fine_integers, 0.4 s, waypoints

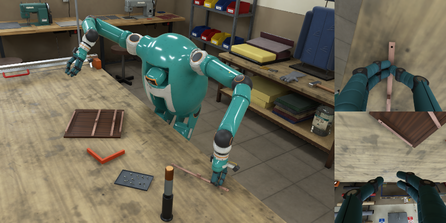R 477 -342 284, 63 -13 -77, 21 98 0, 28, tips 0 -23 146, 12 22 147, -12 22 147. L 446 596 16, -5 -1 -100, 100 3 -5, 0, tips 0 6 142, 12 -7 144, -12 -7 144. Base. Camera 1408 1011 890, -71 -52 -47, -61 79 5
47685,-34171,28408,2542,24322,-925,2823,0,-2334,14551,1152,2178,14651,-1152,2220,14654,44638,59633,1560,-21592,-22341,680,0,0,620,14227,1152,-727,14408,-1151,-720,14414,0,0,0

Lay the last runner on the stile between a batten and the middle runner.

47712,-34126,28423,2539,24324,-932,2812,0,-2256,14546,1151,2130,14645,-1152,2190,14644,44567,59732,3344,-21581,-22338,688,0,0,-780,13417,1151,366,13899,-1152,372,13902,-12,-10,-1
